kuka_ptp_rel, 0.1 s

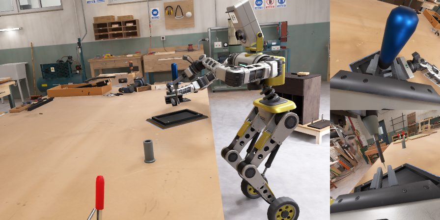R joints 49 36 -56 73 -33 56 -90, 527 -54 99, 9 100 -3, 99 -9 -5, 15. L joints 88 26 -77 110 -137 70 61, 529 -25 231, 75 -39 -53, -46 -89 0, 34. Torso joints 295. Base. Camera 937 1622 521, -19 -95 -26, -97 22 -8

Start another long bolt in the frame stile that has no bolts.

R: PTP_REL {A1 1.78, A2 3.54, A3 -2.58, A4 2.12, A5 0.16, A6 -0.45, A7 6.68}
R: GRIP(17.0)
L: PTP_REL {A1 -0.51, A2 -0.11, A3 0.13, A4 -0.84, A5 3.40, A6 -4.17, A7 -5.59}
L: GRIP(24.5)
